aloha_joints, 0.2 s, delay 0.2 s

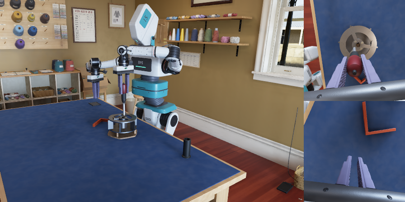R joints 70 54 -64 120 -95 104 -37, 389 -230 168, 0 1 -100, 98 18 0, 17. L joints 115 32 -101 97 111 -91 146, 450 132 274, 0 1 -100, 99 -12 0, 37. Torso joints 348. Base. Camera 1505 1232 622, -75 -61 -26, -64 77 3
[2.004, 0.562, -1.756, 1.697, 1.938, -1.584, 2.549, 0.29, 1.230, 0.942, -1.118, 2.093, -1.656, 1.814, -0.652, 0.13, 0.348, 0.000, 0.000, 0.000]

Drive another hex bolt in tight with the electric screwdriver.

[1.987, 0.570, -1.761, 1.707, 1.926, -1.565, 2.549, 0.00, 1.231, 0.939, -1.119, 2.090, -1.656, 1.816, -0.653, 0.13, 0.348, 0.000, 0.000, 0.000]
